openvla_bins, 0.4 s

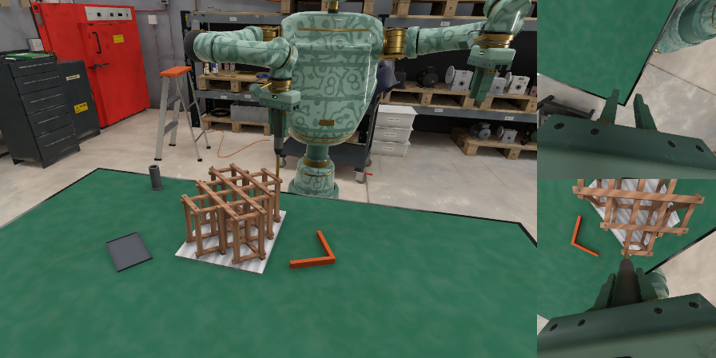R 31 -141 914, 0 88 48, -79 -30 54, 34. L 566 -226 838, -2 89 47, 4 -46 88, 26. Base. Camera 628, 2 -88 -47

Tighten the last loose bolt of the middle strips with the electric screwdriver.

128 126 128 128 128 128 57 128 128 128 128 128 128 61 128 128 128
